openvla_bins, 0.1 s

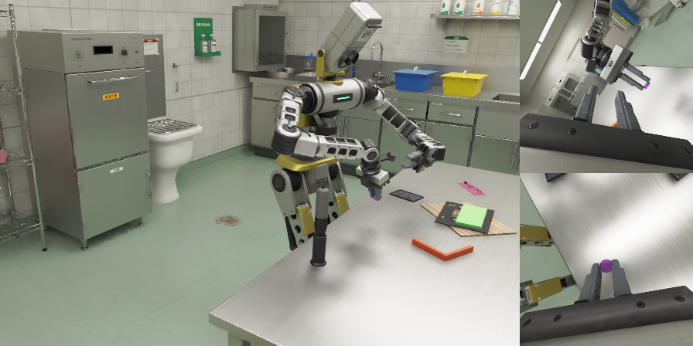R 420 81 1675, 27 75 60, 59 36 -72, 18. L 547 -42 1710, -75 19 -63, -24 81 53, 30. Base. Camera 1443, 2 -95 -31

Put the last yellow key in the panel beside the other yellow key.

136 118 128 149 138 114 35 128 128 128 128 128 128 69 128 128 128
